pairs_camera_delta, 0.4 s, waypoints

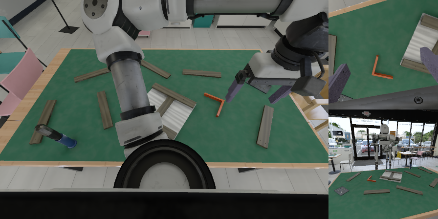R 239 -32 346, 0 54 84, -100 -3 2, 110. Base. Camera 670, 0 -53 -84

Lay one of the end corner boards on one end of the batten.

position x=+65 y=+37 z=+60 rotation rx=-0.1 ry=+3.6 rz=+5.5 grip=-14
